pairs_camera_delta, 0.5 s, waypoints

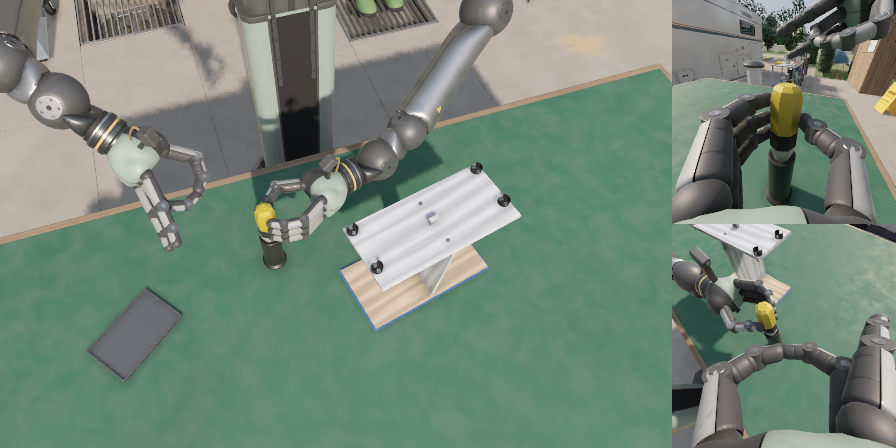R -213 -43 751, 73 55 40, -35 81 -47, 0, tips 0 -8 128, 23 93 138, 0 4 129, -23 89 140. L -113 -9 824, -83 48 -30, -56 -72 40, 26, tips 0 24 144, 23 -21 146, 0 -20 146, -23 -20 147. Base. Camera 1634, 2 -49 -87

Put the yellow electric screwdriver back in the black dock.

R: position x=+0 y=+0 z=+0 thumb thumb_x=+0 thumb_y=+1 thumb_z=-1 index index_x=+0 index_y=+2 index_z=-2 middle middle_x=+0 middle_y=-1 middle_z=-1 ring ring_x=+0 ring_y=+5 ring_z=-4 | L: position x=+0 y=+0 z=+1 rotation rx=+0.0 ry=+0.1 rz=+0.0 grip=+3 thumb thumb_x=+0 thumb_y=+1 thumb_z=+0 index index_x=+0 index_y=-1 index_z=+0 middle middle_x=+0 middle_y=-2 middle_z=+0 ring ring_x=+0 ring_y=-1 ring_z=+0 | base forward=+0 left=+0 turn_left=+0.0
